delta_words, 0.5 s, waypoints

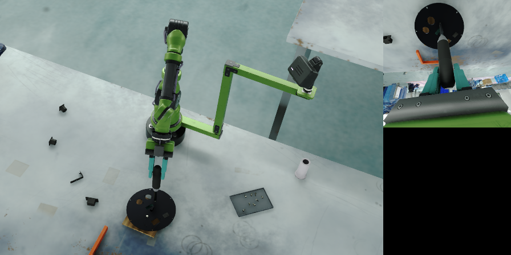R 1 1416 1017, -6 80 -60, 100 0 -10, 33. Camera 2383, 6 75 66, 100 -9 0

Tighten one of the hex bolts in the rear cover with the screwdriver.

R up 4 near 1 tipaway 1 close 32
